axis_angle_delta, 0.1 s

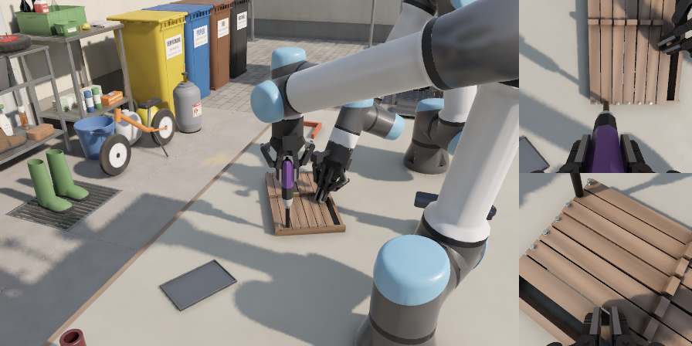R 323 -18 813, 22 38 -90, 87 -50 0, 9. L 377 136 948, -1 0 -100, -89 -45 1, 29. Camera 72 1046 1454, 34 -82 -47, -93 -38 -2

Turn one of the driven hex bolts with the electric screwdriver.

right position: -0.1 0.0 -0.9; rotation: -0.64 0.77 0.03 0.5; gripper: 1.0
left position: 0.0 0.0 -0.6; rotation: -0.43 -0.90 -0.01 0.5; gripper: 1.8
